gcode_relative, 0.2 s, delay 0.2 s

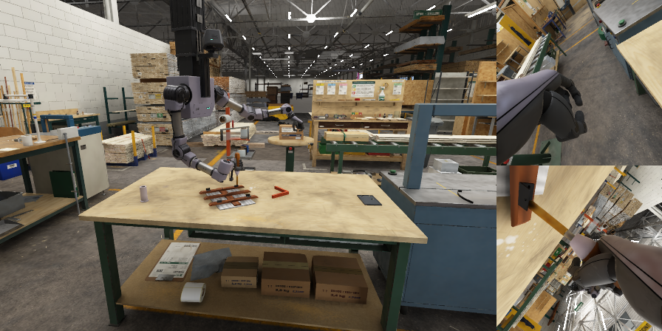R 372 42 915, 60 80 -9, -80 59 -13, 0, tips 35 62 104, 21 37 68, 5 36 69, -11 31 64, -25 29 62. L 515 756 1061, 0 0 -100, -85 -53 0, 1, tips 15 -35 108, 22 -58 110, 5 -43 74, -11 -40 66, -27 -37 59. Base. Camera 1136 -1521 1384, -42 87 -26, 90 43 0

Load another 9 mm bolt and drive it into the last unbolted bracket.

T1 G91 G1 X-0.3 Y-0.2 Z-1.8
